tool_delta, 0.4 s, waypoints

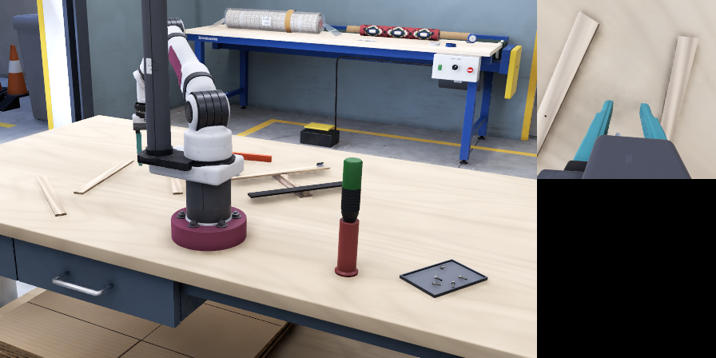R -340 568 1830, 0 100 0, 98 0 19, 37. Camera 600, 1 32 95, 100 -2 0

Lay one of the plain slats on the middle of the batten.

R499502491500500500500
